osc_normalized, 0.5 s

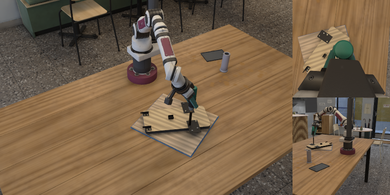R 475 -48 165, -1 50 -87, 100 4 1, 30. Camera 1183 -754 1045, -63 42 -65, 55 83 0

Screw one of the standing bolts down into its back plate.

[0.017, 0.028, 0.001, 0.000, 0.000, 0.000, 1.00]
